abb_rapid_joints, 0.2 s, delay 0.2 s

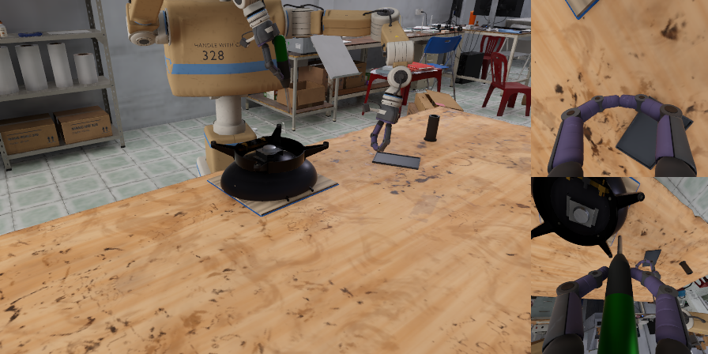R joints 128 -5 -95 90 -59 18 63, 372 95 313, 22 39 -90, -70 70 13, 26, tips 0 -22 146, 0 21 146. L joints 97 55 -115 82 -56 17 109, 446 386 63, 12 -28 -95, -97 15 -16, 0, tips 0 7 130, 0 -6 131. Torso joints 465. Base. Camera 1480 -286 542, -86 25 -43, 28 96 0
T_ROB_R: MoveAbsJ [127.9,-4.8,-95.3,89.9,-58.7,18.4,63.2], vmax, fine, tool0;
T_ROB_R: g_MoveTo 26.5;
T_ROB_R: Set_thumb [0.0,-21.7,145.6];
T_ROB_R: Set_index [0.0,21.4,145.9];
T_ROB_L: MoveAbsJ [96.6,55.2,-114.5,81.5,-56.0,17.0,109.2], vmax, fine, tool0;
T_ROB_L: g_MoveTo 0.0;
T_ROB_L: Set_thumb [0.0,7.1,129.9];
T_ROB_L: Set_index [0.0,-5.9,130.7];
Set_torso [465.0];
Set_base [0.0,0.0,0.0];

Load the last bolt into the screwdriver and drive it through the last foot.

T_ROB_R: MoveAbsJ [128.1,-4.8,-95.2,89.8,-58.8,18.6,63.1], vmax, fine, tool0;
T_ROB_R: g_MoveTo 11.6;
T_ROB_R: Set_thumb [0.0,6.1,132.7];
T_ROB_R: Set_index [0.0,-17.2,125.2];
T_ROB_L: MoveAbsJ [95.2,58.0,-113.4,88.3,-47.0,20.4,86.1], vmax, fine, tool0;
T_ROB_L: Set_thumb [0.0,0.2,124.9];
T_ROB_L: Set_index [0.0,5.7,122.8];
